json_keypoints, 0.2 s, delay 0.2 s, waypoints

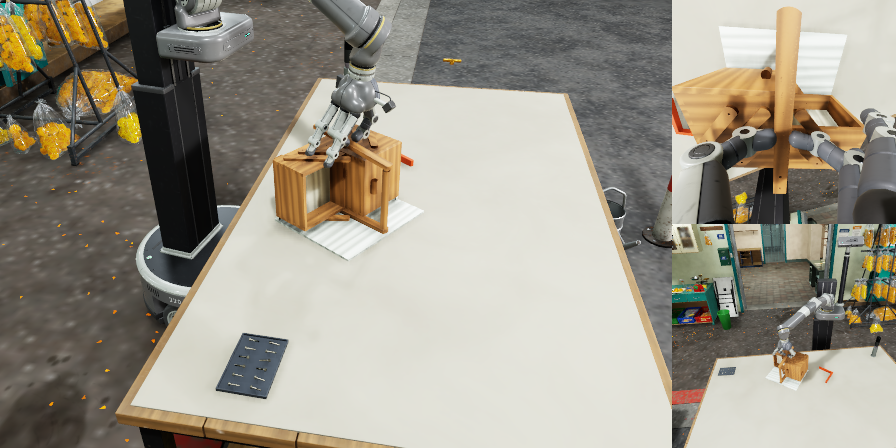R 673 -380 213, -15 4 -99, -40 -92 3, 14, tips 0 -21 158, 30 105 171, 0 16 160, -30 105 171. Base. Camera 1094 -1647 855, -28 79 -55, 94 34 0
{"arm": {"points": [691.3, -384.7, 331.7, 680.0, -364.5, 212.7, 666.3, -395.8, 213.6], "thumb": [0.0, -21.4, 158.0], "index": [30.3, 105.4, 170.8], "middle": [0.0, 16.1, 159.8], "ring": [-30.3, 105.4, 170.9]}, "base": [0.0, 0.0, 0.000]}

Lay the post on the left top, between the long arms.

{"arm": {"points": [690.7, -383.0, 330.8, 676.7, -369.2, 212.0, 668.8, -387.9, 212.5], "thumb": [0.0, -19.5, 156.6], "index": [30.3, 105.8, 170.6], "middle": [0.0, 12.1, 157.8], "ring": [-30.3, 105.5, 170.6]}, "base": [0.0, 0.0, 0.001]}
